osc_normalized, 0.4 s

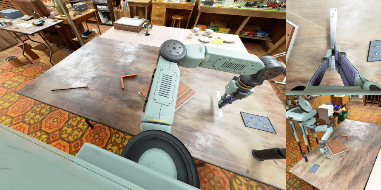R 658 -322 828, 1 0 -100, -4 -100 0, 7. Base. Head 19 53. Camera 226 23 1303, 56 19 -80, 32 -95 0

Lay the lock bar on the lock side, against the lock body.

[-0.122, 0.509, 0.005, 0.005, -0.009, 0.358, 1.00, 0.000, 0.000, 0.000, 0.000, 0.000]
